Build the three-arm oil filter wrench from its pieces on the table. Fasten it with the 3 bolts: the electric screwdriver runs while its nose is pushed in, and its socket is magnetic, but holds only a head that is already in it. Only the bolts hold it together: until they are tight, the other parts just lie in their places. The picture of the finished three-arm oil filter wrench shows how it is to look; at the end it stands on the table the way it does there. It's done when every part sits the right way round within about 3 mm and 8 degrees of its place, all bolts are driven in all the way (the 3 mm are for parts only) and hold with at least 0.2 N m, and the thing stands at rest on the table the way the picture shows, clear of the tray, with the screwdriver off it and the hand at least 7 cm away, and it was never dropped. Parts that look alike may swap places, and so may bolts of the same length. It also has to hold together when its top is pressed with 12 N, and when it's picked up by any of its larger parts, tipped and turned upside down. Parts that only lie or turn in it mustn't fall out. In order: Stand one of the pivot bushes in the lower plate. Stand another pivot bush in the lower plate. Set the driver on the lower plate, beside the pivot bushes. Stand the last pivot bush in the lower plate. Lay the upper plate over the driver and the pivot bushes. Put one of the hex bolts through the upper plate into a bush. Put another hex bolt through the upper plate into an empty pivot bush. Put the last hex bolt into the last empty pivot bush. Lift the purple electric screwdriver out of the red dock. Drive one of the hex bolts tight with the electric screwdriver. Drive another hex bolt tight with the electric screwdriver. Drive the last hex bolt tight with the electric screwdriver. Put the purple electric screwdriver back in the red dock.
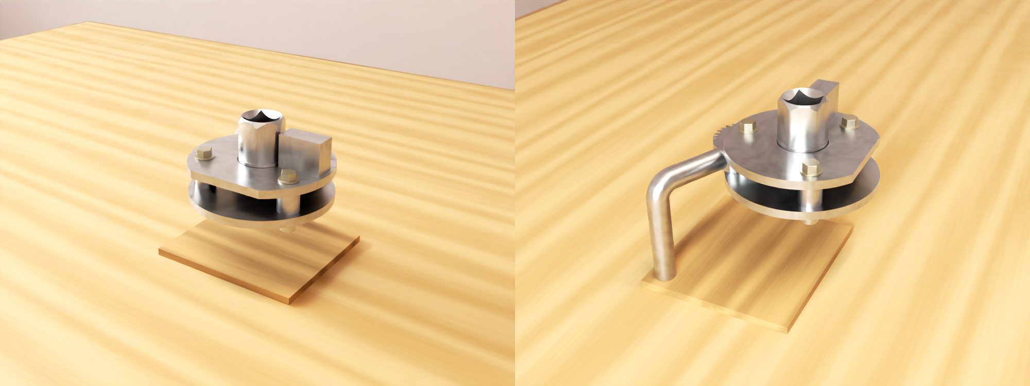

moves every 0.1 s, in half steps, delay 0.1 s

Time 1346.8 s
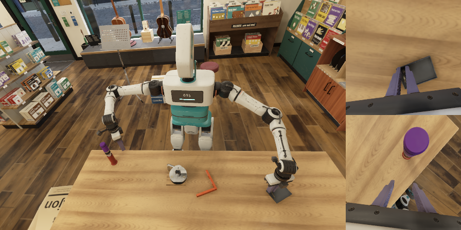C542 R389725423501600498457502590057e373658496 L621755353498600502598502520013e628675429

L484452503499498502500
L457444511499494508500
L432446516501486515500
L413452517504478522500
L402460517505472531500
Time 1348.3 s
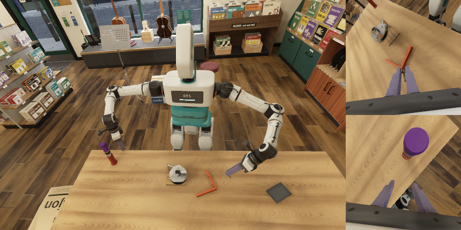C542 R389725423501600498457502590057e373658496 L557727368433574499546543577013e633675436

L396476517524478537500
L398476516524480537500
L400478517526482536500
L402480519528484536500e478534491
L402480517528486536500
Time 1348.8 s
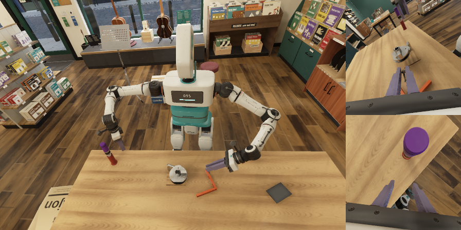C542 R389725423501600498457502590057e373658496 L525721374410545498513530595013e628685433

L400484519531488535500
L397488522531490535500
L400492523526492531500
L408504519520494523500
L424518514514496515500
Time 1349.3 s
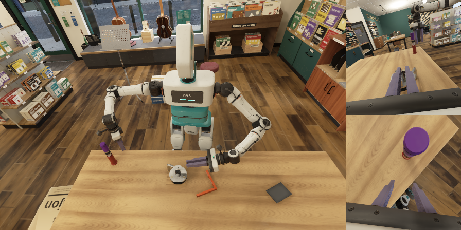C542 R389725423501600498457502590057e373658496 L496718380401515497498504600013e615700431

L452530512
L477534507501498503500
L492524506
L499510502
hold
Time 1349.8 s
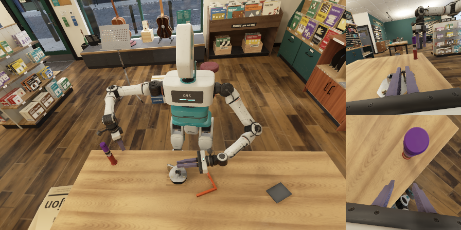C542 R389725423501600498457502590057e373658496 L486725383401510496496499600013e609707432

hold
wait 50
L499500502
L499502504502500501500
L499504502
L500506500
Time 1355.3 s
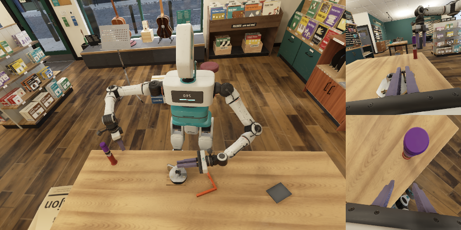C542 R389725423501600498457502590057e373658496 L486725383401510496496499600013e609707432

L501506498
L500504500
hold
L500500500
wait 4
L500502500
L500506500
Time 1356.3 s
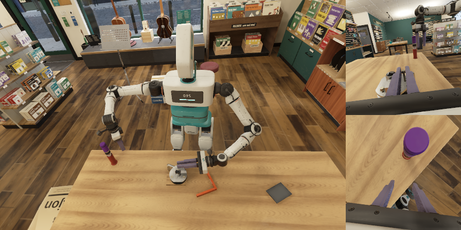C542 R389725423501600498457502590057e373658496 L486727383401510496496499600013e609707432

L500510500
L500510500
L499510502
L499512502
L500512500
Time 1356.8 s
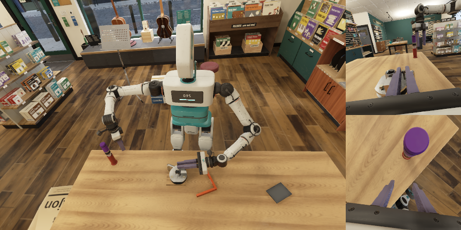C542 R389725423501600498457502590057e373658496 L486729383401510496496499600013e608709433

L500510500
L500510500
L500512500
L500510500
L500508500e499496497
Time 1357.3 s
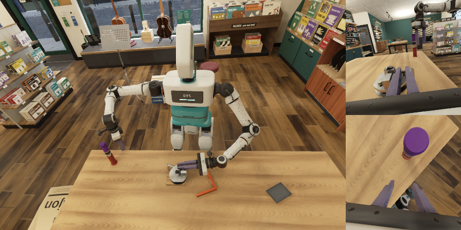C542 R389725423501600498457502590057e373658496 L486732383401510496496498600013e607710434

hold
hold
hold
L500500500
hold
hold
L500500500500500500514
L500500500500500500506
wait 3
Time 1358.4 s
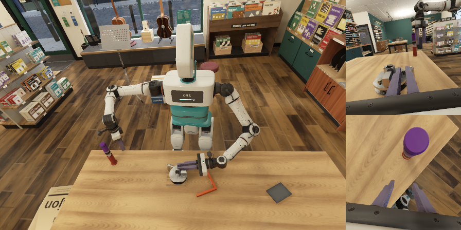C542 R389725423501600498457502590057e373658496 L486733383401510496496499600013e607710434

hold
hold
hold
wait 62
R494502498 L498490499
R482506492 L497468501
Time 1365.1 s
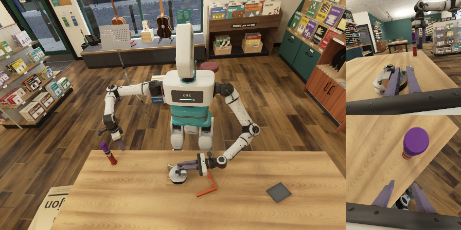C542 R389725423501600498457502590057e373658496 L486732383401510496496499600019e607709433

R467508485 L503450505
R456508480 L519442514
R455508477 L545444523
R458506480 L573452534
R467502485 L589464543
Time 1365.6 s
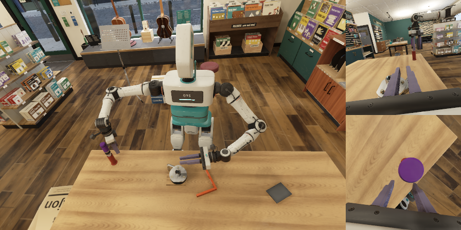C542 R379727418502600498457502590057e373659492 L493719387401510496496499600019e615703434

R482500492 L591474545
R492500498 L581482542
L567490534
L545496523e524486537
L520500510
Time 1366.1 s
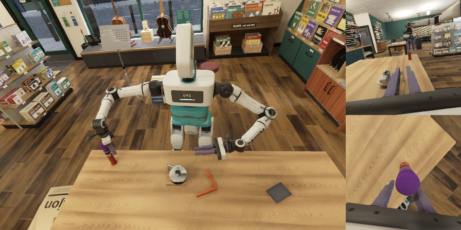C542 R375727416501600498457502590057e373659491 L516713398401510496495499600019e635691451

hold
hold
hold
hold
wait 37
R497500497
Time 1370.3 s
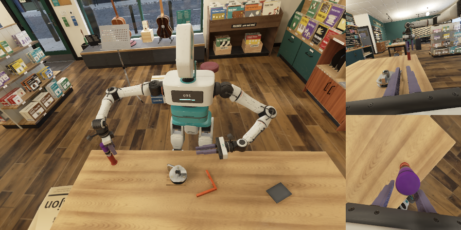C542 R375727416501600498457502590057e373659491 L516714399401510496496499600019e635691452

R486500491499502502500
R476500488
R469500486
R467500485
R473500487
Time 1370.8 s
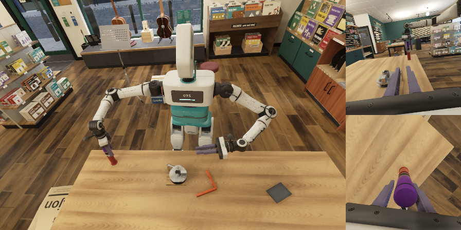C542 R370727414501600498458502591057e374659488 L516714399401510496496499600019e635691452

R480500490
R487500494
R495500496
hold
hold
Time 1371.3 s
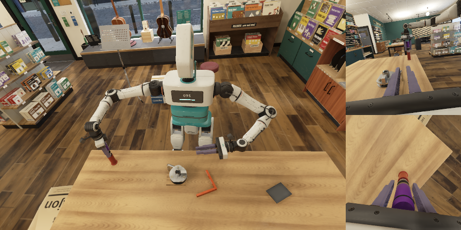C542 R366727412500600498458502591057e374660486 L516714399401510496496499600019e635691452

R500500500500500500460
R498500499500500500460
R500500500500500500460
R500500500500500500460
R499500502500500500490
R499500502500500500490
R499500502500500500490
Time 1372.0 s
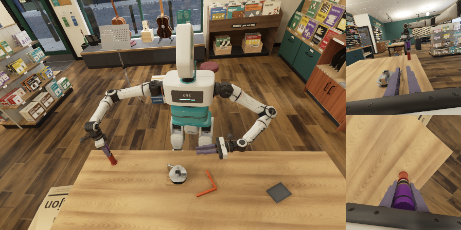C542 R366727411501600497458503590037e374660486 L516714399401510496496498600019e635691452

hold
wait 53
R500488500
R502464501
R503438499
R503420499e501478498
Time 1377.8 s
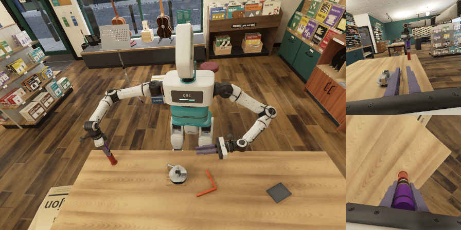C542 R366723412501600498458502591037e374658486 L516714399401510496496498600019e635691452

R503418499
R499420497
R508426494
R531430487
R557444478
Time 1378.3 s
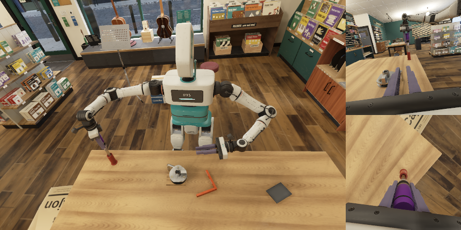C542 R367703411501600497458503591037e374654483 L516714399401510496496498600019e634691452

R578460472
R589470465e512486462
R591472464
R593472464
R593476464e521474452
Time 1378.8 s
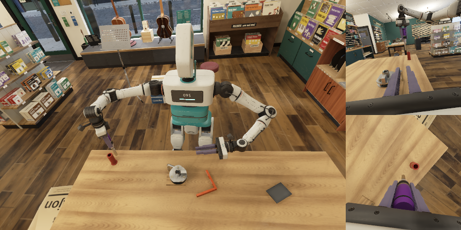C542 R390692402500600498458502591037e378650469 L516714399401510496496498600019e634691452

R596480463e525462455
R597486464e527466454
R599492464
R596494463
R596496461
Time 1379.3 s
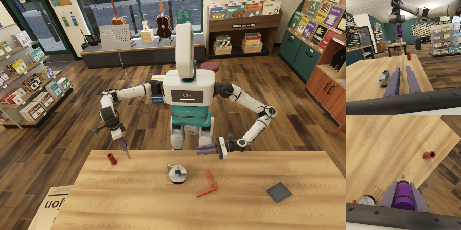C542 R417688392500600498458502591037e387643454 L516714399401510496496499600019e634691452

R596494461
R596494461
R599494460
R599498460e567484446
R597500459
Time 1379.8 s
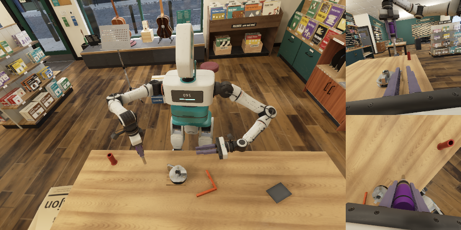C542 R444687380500600498458502591037e404639437 L516714399401510496496498600019e635691452

R595502459
R590510461
R586520466
R585528470
R568534477
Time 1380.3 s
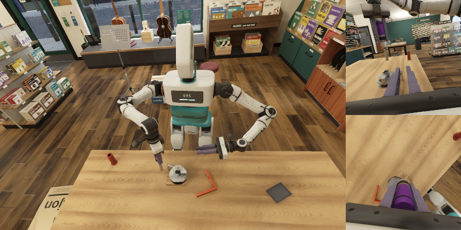C542 R470691370500600498458502591037e425640426 L516714399401510496496498600019e635691452

R538538487
R512532495
R502518501
R501506503
hold
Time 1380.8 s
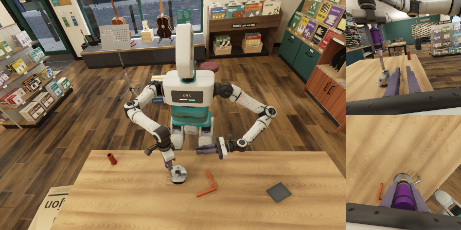C542 R477700367500600498458502591037e428643424 L516714399401510496496498600019e635691452

hold
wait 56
R500498500
R497502501501500496500
R496506501502500492500
R492506498504500493500
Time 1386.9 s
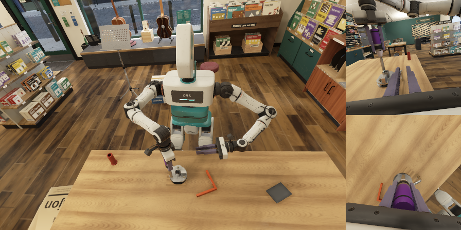C542 R477700368502600498458503591037e427644424 L516714399401510496496498600019e635691452

R492506498504500495500
R498506499
R499506502
R503506505
R503506503
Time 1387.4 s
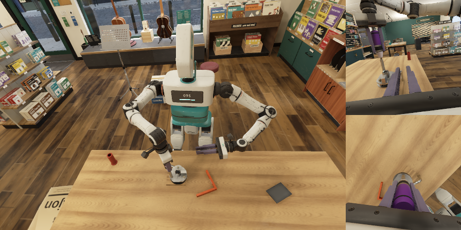C542 R476702367506600500458503591037e426645424 L516714399401510496496499600019e635691452

R504506499
R504506499
R503504503
R503504505
R504504501500500500500
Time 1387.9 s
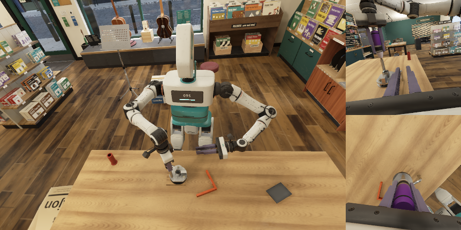C542 R477702368504600499458502591037e426645424 L516714399401510496496499600019e635691452

R504504499499500502500
R504504501499500504500
R503504503497500503500
R501506503497500503500
R502506501499500504500
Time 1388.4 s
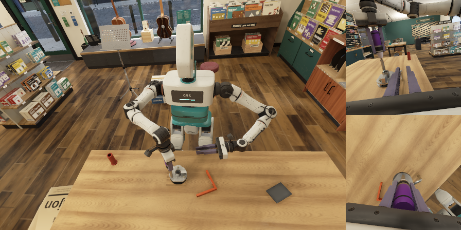C542 R478702368502600498458503591037e427645424 L516714399401510496496499600019e635691452

hold
hold
hold
hold
hold
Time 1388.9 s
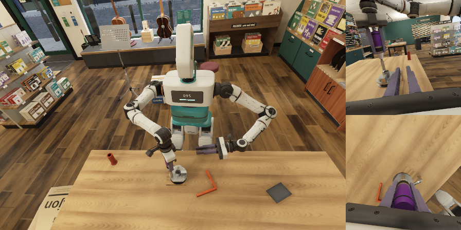C542 R478703368501600498458502591037e427645424 L516714399401510496496498600019e635691452

hold
R500502500
R500512500
R498518499
R498518499
R498516499
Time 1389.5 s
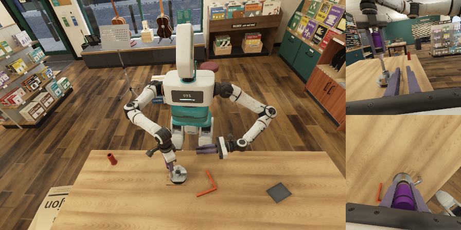C542 R478704368501600497458503591037e427645424 L516713399401510496496499600019e635691452

hold
R498516499
R498518499
hold
hold
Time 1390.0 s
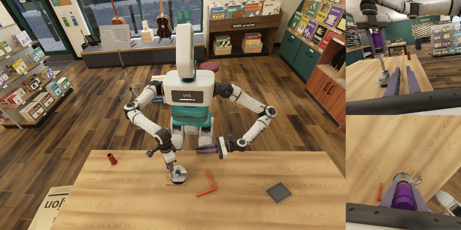C542 R478704368501600497458503591037e427646424 L516714399401510496496499600019e635691452

hold
R498516499
R498516499
R500516500
R500516500
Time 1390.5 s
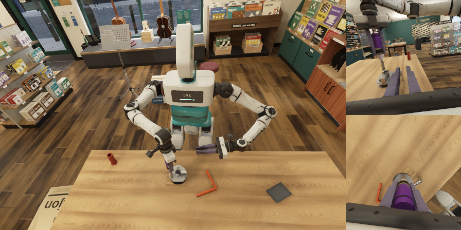C542 R478705368501600497458503591037e427646424 L516714399401510496496499600019e635691452

R498516499
R498516499
R498516499
hold
R498518499
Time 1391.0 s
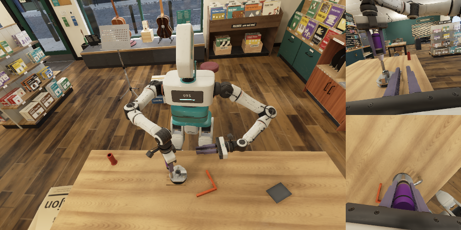C542 R478705368501600497458503591037e427646424 L516713399401510496496499600019e635691452

hold
hold
hold
R500518500
hold
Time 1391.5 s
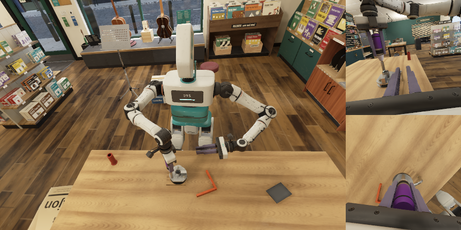C542 R478706368501600497458503591037e427646424 L516713399401510496496499600019e635691452

hold
hold
hold
hold
hold
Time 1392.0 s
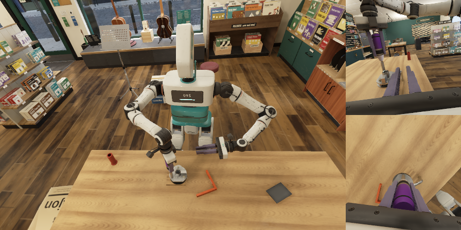C542 R478706368500600497458503591037e427646424 L516713399401510496496499600019e635691452

hold
hold
hold
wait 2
R497512501
R497494501
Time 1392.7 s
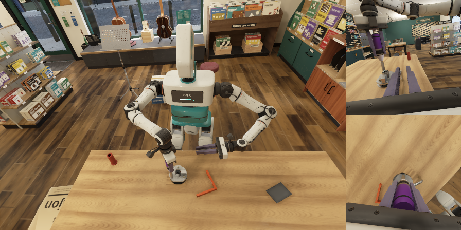C542 R478706368500600497458503591037e427646424 L516714399401510496496499600019e635691452

R499474502
R499468502
R502464501
R506466500
R517466499
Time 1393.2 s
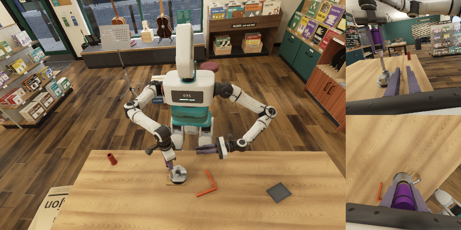C542 R478698368500600498458502591037e429643424 L516713399401510496496498600019e635691452

R544468499
R567478500
R571496500
R561510500
R535522501
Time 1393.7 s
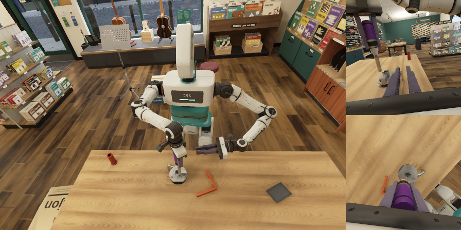C542 R494695368500600498458502591037e442640421 L516714399401510496496498600019e635691452

R513528500
R502520501
R500508500
hold
hold
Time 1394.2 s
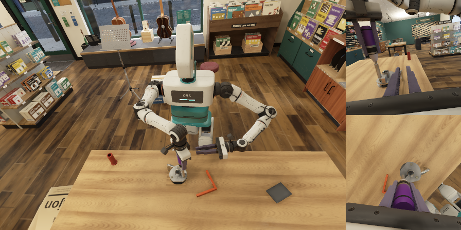C542 R495700368500600498458502591037e443643421 L516714399401510496496498600019e635691452

R500498500
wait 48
R499500497501500496500
R497504495502500494500
R493506496502500494500
R492504498504500495500
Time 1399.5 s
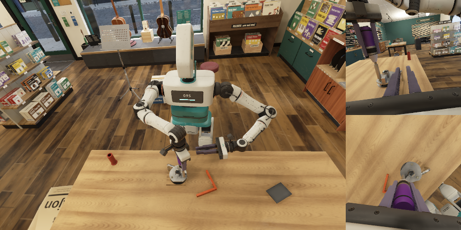C542 R495701367503600499458503591037e441644421 L516714399401510496496498600019e635691452

R496502499
R500504500
R501502503
R503502505
R504502501
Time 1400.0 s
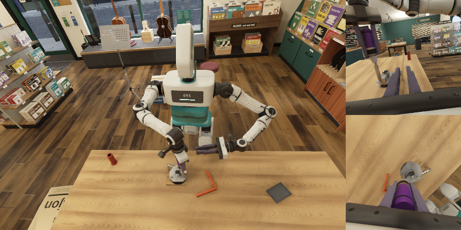C542 R495702367505600499458503591037e441645421 L516714399401510496496499600019e635691452

R506504500
R506504502
R503502505
hold
R504502501500500500500
